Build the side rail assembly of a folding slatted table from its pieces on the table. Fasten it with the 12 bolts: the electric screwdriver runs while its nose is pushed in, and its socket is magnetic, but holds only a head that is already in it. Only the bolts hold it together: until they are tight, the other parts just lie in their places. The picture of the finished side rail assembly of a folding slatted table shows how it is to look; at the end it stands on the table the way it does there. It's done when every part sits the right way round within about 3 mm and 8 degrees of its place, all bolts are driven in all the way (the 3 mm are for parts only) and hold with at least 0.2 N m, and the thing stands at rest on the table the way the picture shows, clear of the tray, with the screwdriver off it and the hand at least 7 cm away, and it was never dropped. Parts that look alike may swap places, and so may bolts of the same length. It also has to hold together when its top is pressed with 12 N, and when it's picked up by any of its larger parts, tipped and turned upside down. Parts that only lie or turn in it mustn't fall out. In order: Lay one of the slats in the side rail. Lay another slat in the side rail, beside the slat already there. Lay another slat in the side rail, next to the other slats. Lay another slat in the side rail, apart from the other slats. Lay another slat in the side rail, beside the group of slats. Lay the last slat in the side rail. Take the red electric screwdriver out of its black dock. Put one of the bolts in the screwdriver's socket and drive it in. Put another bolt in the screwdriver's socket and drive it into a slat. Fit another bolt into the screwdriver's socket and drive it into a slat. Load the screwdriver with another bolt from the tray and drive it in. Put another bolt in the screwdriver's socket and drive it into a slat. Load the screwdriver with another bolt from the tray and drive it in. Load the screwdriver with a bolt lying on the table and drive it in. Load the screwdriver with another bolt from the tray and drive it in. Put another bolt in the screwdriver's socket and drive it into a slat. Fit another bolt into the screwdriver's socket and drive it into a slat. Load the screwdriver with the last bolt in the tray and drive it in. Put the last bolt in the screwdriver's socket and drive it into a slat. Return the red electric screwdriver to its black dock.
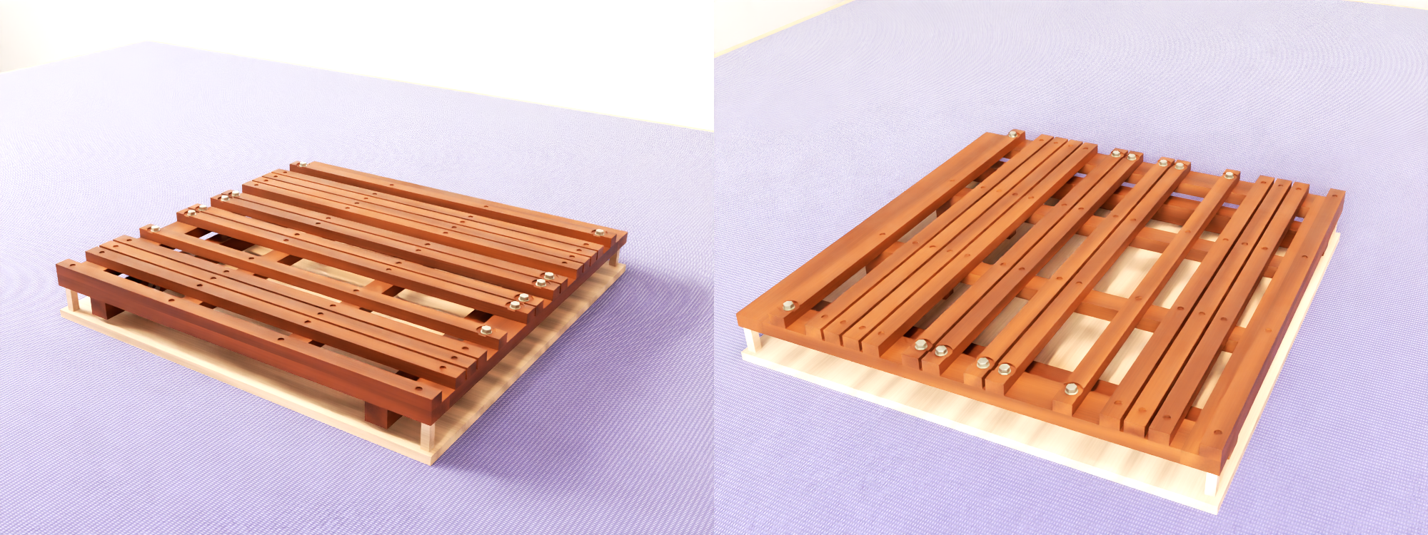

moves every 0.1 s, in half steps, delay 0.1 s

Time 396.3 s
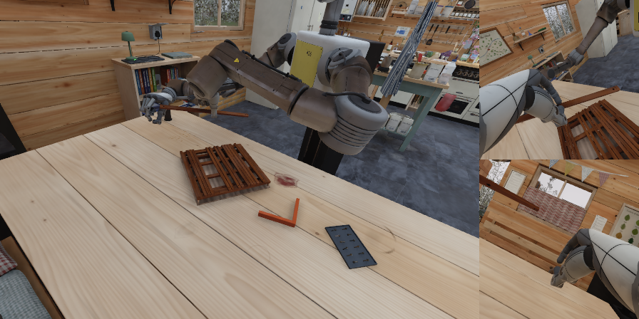C535 R426597443486571431463432437001t518538622i519563624m507547580r489544571e490594564 L482580430511594531528527408000t518459622i519438623m507452568r489454560e560546356

R524462533510496503500 L495546504481534505500t501491496
R526456534512496503500 L496548502483534506500t501491496
R530458536514496504500 L500546504483534506500t501491496
R533468543514496504500 L502546504484534504500t501491496
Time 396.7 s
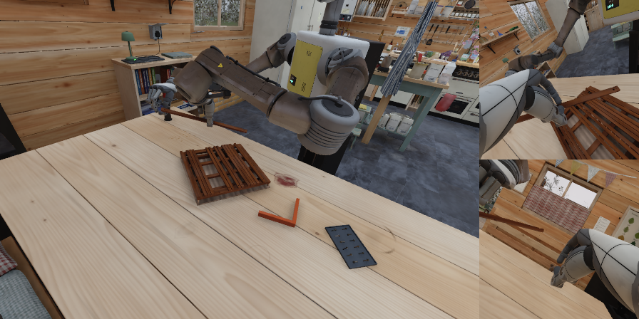C535 R431590450485576437466436431001t518538622i519563624m507547580r489544571e489592571 L481591430514598516503516401000t518459622i519438623m507452568r489454560e551550360

R533486546514496504500 L501544503484534504500t501491496e455510529
R530510544512496503500 L500544504484534504500t501491496
R527532537512494503500 L499546506485536502500t501491496
R521548531514494504500 L501546505485536502500t501491496
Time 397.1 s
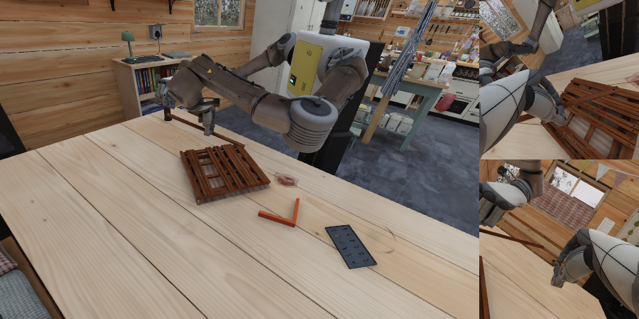C535 R437591459484582444470442424001t518538622i519563624m507547580r489544571e490590581 L481601430514599502478505403000t518459622i519438623m507452568r489454560e542553366

R517552526514496504500 L502544504485536502500t501491496
R518554520514496504500 L502542504486536501500t501491496
R516554519514496504500 L501540503487536499500t501491496
R515554518514496504500 L501540503487534499500t501491496
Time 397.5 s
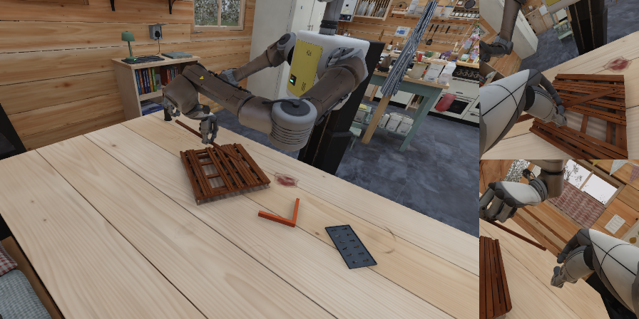C535 R439602463483586452473449418001t518538622i519563624m507547580r489544571e492591584 L481610430512599490456497410000t518459622i519438623m507452568r489454560e537556371

R516552516512498503500 L501542505487534499500t501491496
R516550516512498503500 L503542507487536499500t501491496
R514544515511496504500 L502544504487536499500t501491496
R513538517510496503500 L502546504488536497500t501491496e464498537
